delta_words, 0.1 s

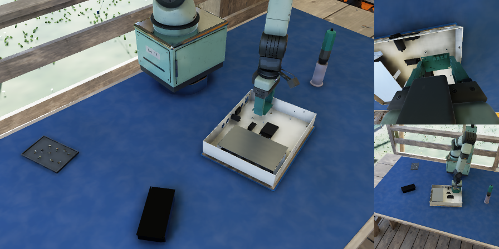R 249 770 934, 1 100 -1, 55 0 83, 65. Camera 830, 0 68 74, 100 0 0

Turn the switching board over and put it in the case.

R right 2 down 23 away 2 tipaway 1 cw 1 close 10
